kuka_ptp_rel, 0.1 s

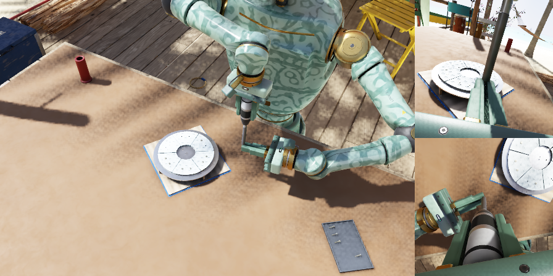R joints 137 0 -102 81 156 -102 107, 473 63 262, 0 1 -100, 1 -100 -1, 33. L joints 60 58 -71 113 -29 32 -109, 471 74 118, 15 -99 -7, -99 -15 1, 3. Torso joints 202. Base. Camera 1157 340 976, -57 -34 -75, -51 86 0

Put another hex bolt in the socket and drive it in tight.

R: GRIP(22.6)
L: GRIP(5.8)
